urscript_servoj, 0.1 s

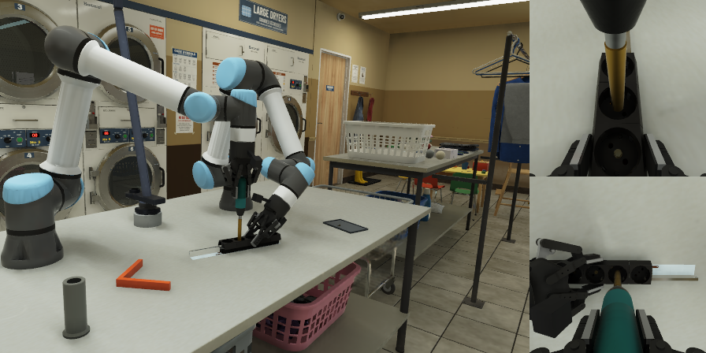R joints 37 14 98 111 90 56, 426 30 951, -1 0 -100, -32 -95 0, 32. L joints 6 21 128 136 46 72, 441 77 794, -22 -67 -70, -95 32 -1, 45. Camera 1199 -854 1196, -60 78 -17, 79 62 4
servoj([0.6518, 0.2418, 1.7036, 1.9367, 1.5638, 0.9760]) # right
rq_move(159) # right
servoj([0.1083, 0.3666, 2.2315, 2.3802, 0.8051, 1.2613]) # left
rq_move(120) # left

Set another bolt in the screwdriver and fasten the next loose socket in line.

servoj([0.6518, 0.2394, 1.7017, 1.9332, 1.5637, 0.9759]) # right
rq_move(188) # right
servoj([0.1088, 0.3663, 2.2309, 2.3793, 0.8062, 1.2625]) # left
rq_move(131) # left
